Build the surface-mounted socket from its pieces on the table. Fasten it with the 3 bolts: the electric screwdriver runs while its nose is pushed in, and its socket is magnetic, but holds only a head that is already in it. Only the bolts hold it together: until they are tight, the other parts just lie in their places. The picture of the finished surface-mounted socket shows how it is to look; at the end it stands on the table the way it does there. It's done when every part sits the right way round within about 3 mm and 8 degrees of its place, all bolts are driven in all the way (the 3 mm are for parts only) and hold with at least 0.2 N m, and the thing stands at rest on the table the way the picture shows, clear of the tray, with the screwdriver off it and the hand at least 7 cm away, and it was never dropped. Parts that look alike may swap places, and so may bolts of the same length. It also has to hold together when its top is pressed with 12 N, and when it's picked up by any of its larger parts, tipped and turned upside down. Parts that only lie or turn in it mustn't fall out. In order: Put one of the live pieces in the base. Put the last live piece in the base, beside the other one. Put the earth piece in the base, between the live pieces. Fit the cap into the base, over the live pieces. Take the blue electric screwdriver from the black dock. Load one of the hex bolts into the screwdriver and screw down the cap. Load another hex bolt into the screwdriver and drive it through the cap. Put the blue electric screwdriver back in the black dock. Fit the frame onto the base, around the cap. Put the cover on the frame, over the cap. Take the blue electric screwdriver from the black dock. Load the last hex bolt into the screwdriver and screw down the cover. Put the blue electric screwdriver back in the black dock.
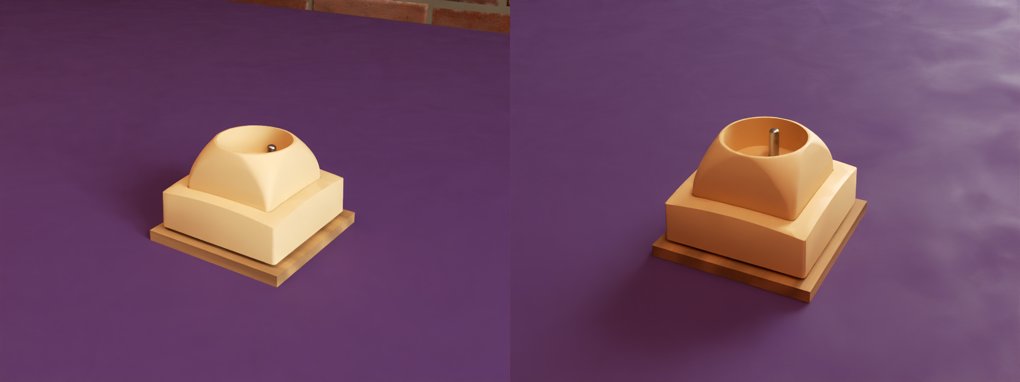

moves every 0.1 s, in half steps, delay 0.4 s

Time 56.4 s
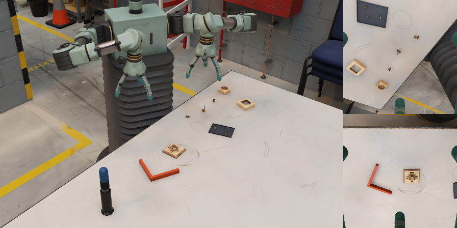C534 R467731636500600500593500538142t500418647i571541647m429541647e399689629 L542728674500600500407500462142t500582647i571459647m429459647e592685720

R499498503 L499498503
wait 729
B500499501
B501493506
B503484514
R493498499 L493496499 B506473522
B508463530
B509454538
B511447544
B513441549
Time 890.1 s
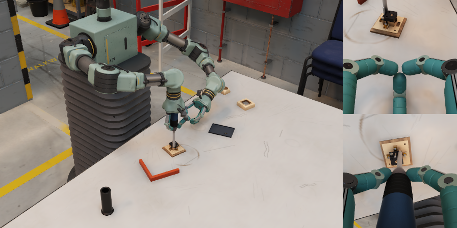C534 R508765619502600502400502506024t500479645i517509644m483509645e444691589 L528787659446547430417456534007t500512633i510494633m490494632e540747767

R497492500
hold
R496498501
hold
hold
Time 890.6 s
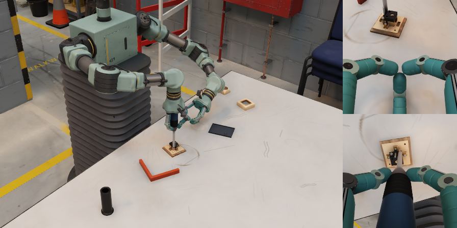C534 R508764619502600502400502506024t500479645i517509644m483509645e444691589 L528787659446547430417455534007t500512633i510494633m490494632e540747767

hold
R497498500
hold
hold
hold
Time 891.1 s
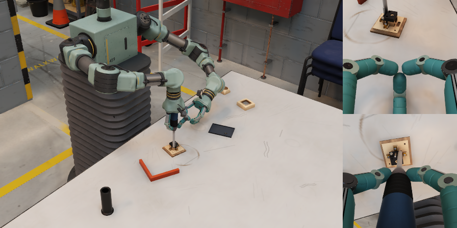C534 R508764619502600502400502506024t500479645i517509644m483509645e444691589 L528787659446547430417456534007t500512633i510494633m490494632e540747767

hold
hold
hold
hold
Ri479489487
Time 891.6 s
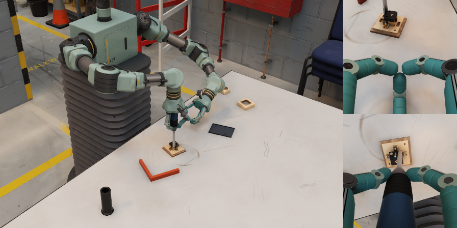C534 R508764619502600502400502506024t500479645i517509644m483509645e444691589 L528787659446547430417455534007t500512633i510494633m490494632e540747767

hold
hold
hold
hold
hold
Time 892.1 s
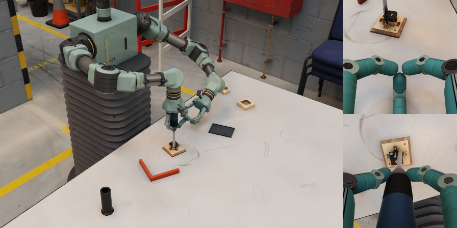C534 R508764619502600502400502506024t500479645i517509644m483509645e444691589 L528787659446547430417455534007t500512633i510494633m490494632e540747767

hold
hold
Ri479488487
hold
hold
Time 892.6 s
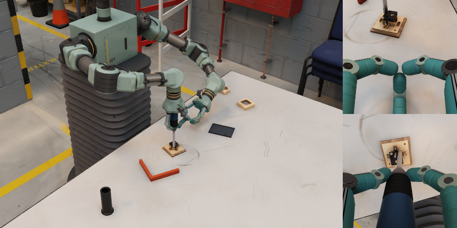C534 R508764619502600502400502506024t500479645i517509644m483509645e444691589 L528787659446547430417455534007t500512633i510494633m490494632e540747767

hold
Rt500520490
hold
hold
hold
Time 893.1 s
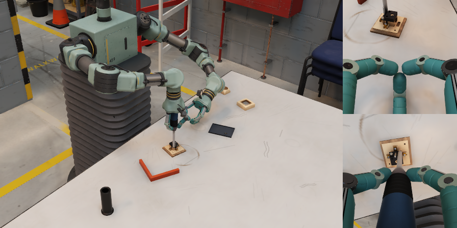C534 R508764619502600502400502506024t500479645i517509644m483509645e444691589 L528787659446547430417455534007t500512633i510494633m490494632e540747767

hold
hold
hold
hold
hold
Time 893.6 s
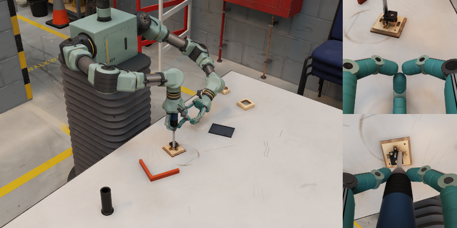C534 R508764619502600502400502506024t500479645i517509644m483509645e444691589 L528787659446547430417455534007t500512633i510494633m490494632e540747767

hold
hold
hold
hold
hold
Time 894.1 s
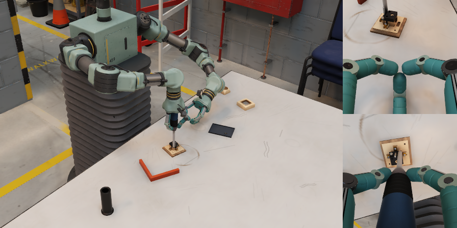C534 R508764619502600502400502506024t500479645i517509644m483509645e444691589 L528787659446547430417455534007t500512633i510494633m490494632e540747767

hold
hold
hold
Rm522485485
hold
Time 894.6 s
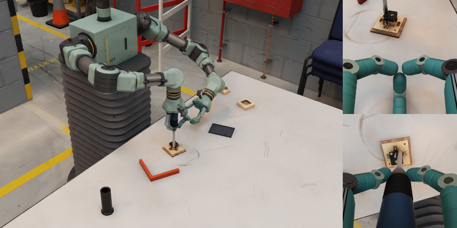C534 R508764619502600502400502506024t500479645i517509644m483509645e444691589 L528787659446547430417455534007t500512633i510494633m490494632e540747767

hold
hold
hold
hold
hold
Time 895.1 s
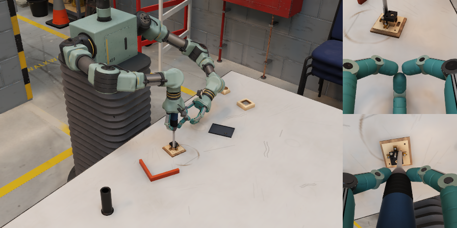C534 R508764619502600502400502506024t500479645i517509644m483509645e444691589 L528787659446547430417455534007t500512633i510494633m490494632e540747767

hold
hold
hold
hold
hold
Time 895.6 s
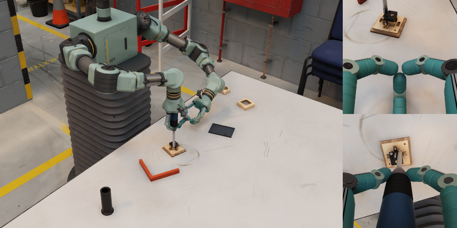C534 R508764619502600502400502506024t500479645i517509644m483509645e444691589 L528787659446547430417455534007t500512633i510494633m490494632e540747767

hold
R497502500
R497510500
R497518500
hold
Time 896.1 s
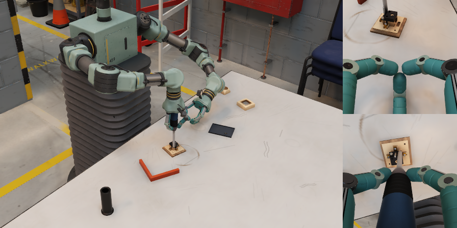C534 R508764619502600502400502506024t500479645i517509644m483509645e444691589 L528787659446547430417455534007t500512633i510494633m490494632e540747767

R497510500
R497500500
R497492500
R497492500i477490487m520483485
Ri474494486m517482486
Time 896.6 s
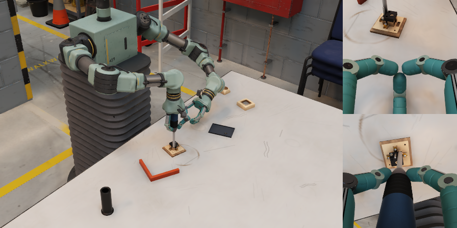C534 R508765619502600502400502506024t500479645i517509644m483510644e444692589 L528787659446547430417456534007t500512633i510494633m490494632e540747767

R494498502i475491486m519481485
hold
hold
Ri477490487
hold
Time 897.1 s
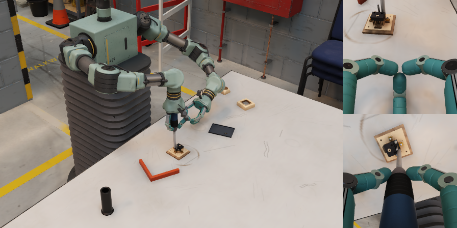C534 R508764619502600501400502506024t500479645i518508644m484510645e444691589 L528787659446547430417455534007t500512633i510494633m490494632e540747767

hold
hold
hold
Ri477491487
hold
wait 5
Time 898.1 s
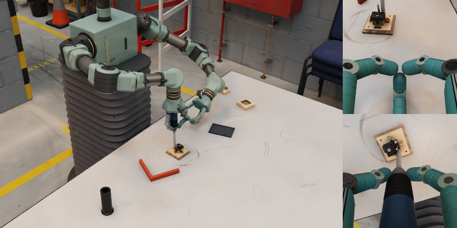C534 R508764619502600501400502506024t500479645i517508644m483510645e444691589 L528787659446547430417455534007t500512633i510494633m490494632e540747767

hold
hold
hold
hold
hold
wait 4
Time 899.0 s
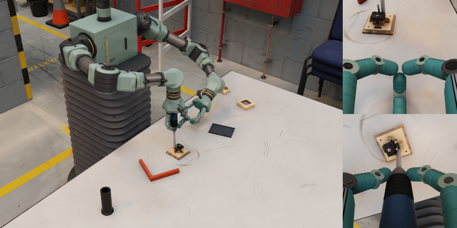C534 R508764619502600501400502506024t500479645i517509644m483509645e444691589 L528787659446547430417455534007t500512633i510494633m490494632e540747767

Ri477491487m521482484
hold
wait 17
Rm521481484
hold
hold
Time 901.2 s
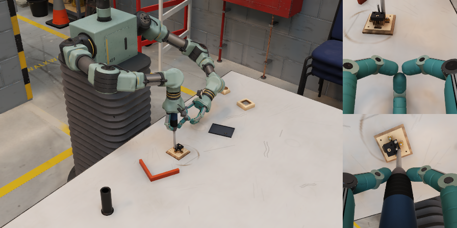C534 R508764619502600501400502506024t500479645i517509644m483509645e444691589 L528787659446547430417455534007t500512633i510494633m490494632e540747767

Ri477491487
hold
hold
Rm522482483
hold
hold
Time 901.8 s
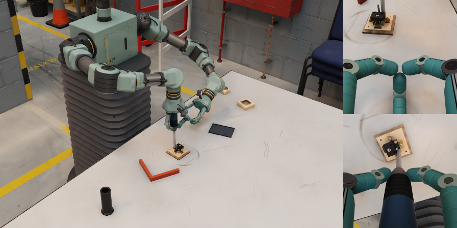C534 R508764619502600501400502506024t500479645i516509644m482509645e444691589 L528787659446547430417455534007t500512633i510494633m490494632e540747767

Ri478490487
hold
hold
hold
Rm522483483
hold
hold
hold
Rm523483483
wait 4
Rt500519491
Ri478489487
hold
hold
Ri479489487
hold
hold
hold
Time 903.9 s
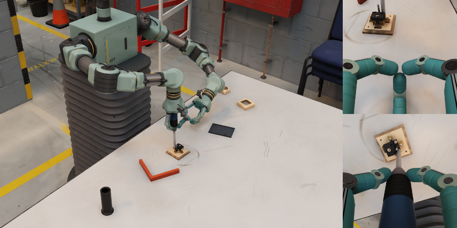C534 R508764619502600501400502506024t500479645i516509644m482509645e444691589 L528787659446547430417456534007t500512633i510494633m490494632e540747767

hold
hold
hold
hold
Rm523484483
hold
hold
hold
hold
hold
hold
hold
Rm524484483
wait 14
Rm524484482
hold
hold
hold
hold
hold
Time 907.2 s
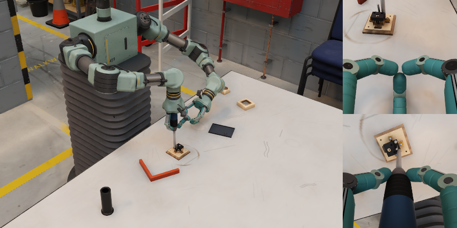C534 R508764619502600501400502506024t500479645i516509644m482509645e444691589 L528787659446547430417455534007t500512633i510494633m490494632e540747767

hold
hold
hold
hold
hold
hold
hold
hold
hold
hold
Ri479489488
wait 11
Ri479488487
hold
hold
hold
hold
hold
R499500498
R500498497500500503500i479489487
R505498496
R506498495498500504500
R503506495
R500516497
R499520498
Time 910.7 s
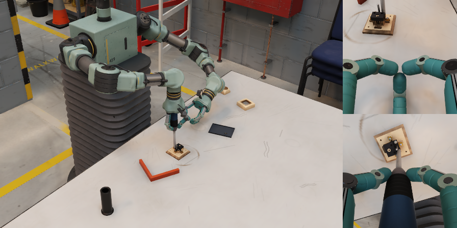C534 R508764619501600501400501506024t500479645i516509644m482509645e444691589 L528787659446547430417456534007t500512633i510494633m490494632e540747767

hold
R498506497i477491487m521481483
R496494495i473494486m518478484
R496490495
R496492498
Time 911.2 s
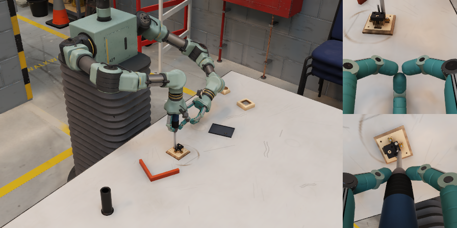C534 R509765618500600501400500505024t500479644i520506644m486512644e446691590 L528787659446547430417456534007t500512633i510494633m490494632e540747767

R496496501
Ri477491487
hold
hold
hold
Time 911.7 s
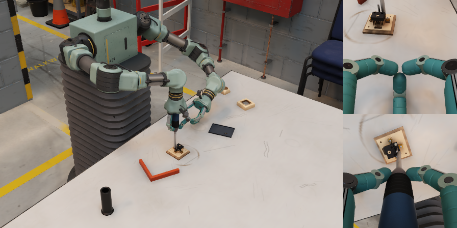C534 R509764618500600501400500506024t500479645i517508644m483510644e446690590 L528787659446547430417455534007t500512633i510494633m490494632e540747767

hold
hold
hold
hold
Ri476491487
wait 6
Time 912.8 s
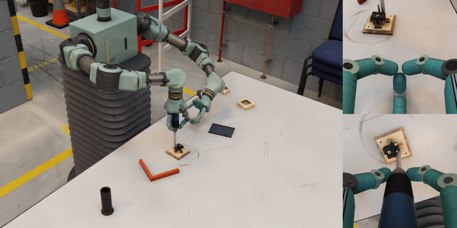C534 R509764618500600500400500506024t500478645i517508644m483510644e446690590 L528787659446547430417455534007t500512633i510494633m490494632e540747767

hold
hold
hold
hold
hold
Ri477491486
hold
hold
hold
Rm521482484
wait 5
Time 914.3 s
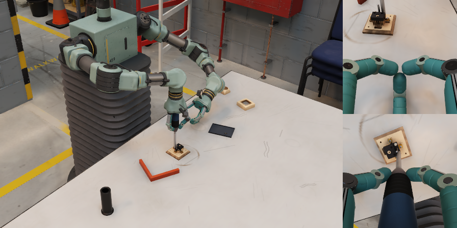C534 R509764618500600500400500506024t500478645i517509644m483509644e446690590 L528787659446547430417455534007t500512633i510494633m490494632e540747767

hold
hold
hold
hold
hold
hold
hold
hold
Ri477490486
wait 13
Rm522483485
hold
hold
hold
hold
hold
hold
hold
hold
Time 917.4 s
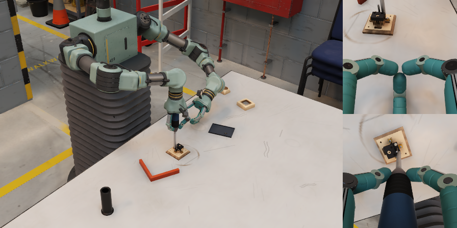C534 R509764618500600500400500506024t500478645i516509644m482509644e446690590 L528787659446547430417455534007t500512633i510494633m490494632e540747767

hold
hold
hold
hold
hold
hold
hold
Ri477489485
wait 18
Rm521483485
hold
hold
hold
hold
hold
hold
hold
hold
hold
hold
Rm521484486
hold
hold
hold
hold
hold
hold
hold
hold
hold
hold
hold
hold
hold
Ri477488485
hold
hold
hold
hold
hold
hold
hold
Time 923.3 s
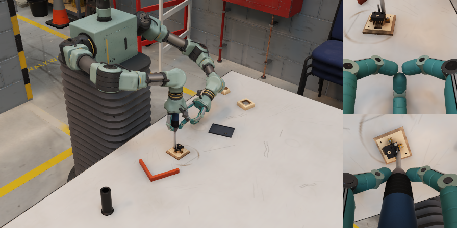C534 R509764618500600500400500506024t500478645i516509644m482509644e446690590 L528787659446547430417456534007t500512633i510494633m490494632e540747767

hold
hold
hold
hold
hold
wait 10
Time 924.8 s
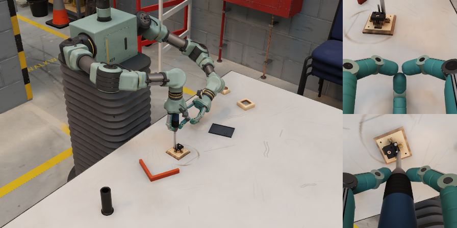C534 R509764618500600500400500506024t500478645i516509644m482509644e446690590 L528787659446547430417456534007t500512633i510494633m490494632e540747767

hold
Ri477488484
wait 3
Rt500520490
hold
R496498498503500500500
R494498492508500497500
R490498485515500493500
R486498478520500490500m521485486
R483500475521500488500
R480500480518500484500
R474502490510502480500
R469502509494502477500
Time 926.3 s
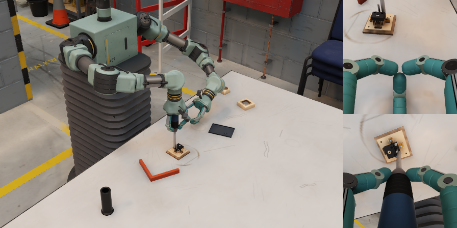C534 R509764616502600506400502506024t500479645i516509644m482509644e444691588 L528787659446547430417455534007t500512633i510494633m490494632e540747767

R468500527479504476500
R475500543467504480500
R485500550460504488500e540468519
R495500545463504496500
R497500532474502500500
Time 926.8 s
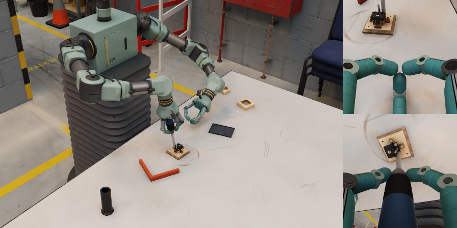C534 R504765614516598512401515507024t500479645i516509644m482509644e431696582 L528787659446547430417456534007t500512633i510494633m490494632e540747767

R493500511492500496500
R487500487511498491500
R483500462534496491500
R490500445549494495500
R505502435556492507500m521485487
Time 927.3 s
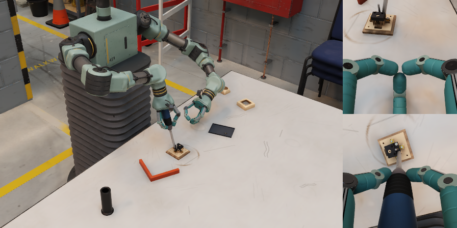C534 R502765622523596487403524504024t500479645i516509644m482509644e437691585 L528787659446546430417455534007t500512633i510494633m490494632e539747767

R519502440553492519500i477488485
R527500453541492524500i478488485
R525498470529494521500m522486486
R515496486
R505494496505500506500
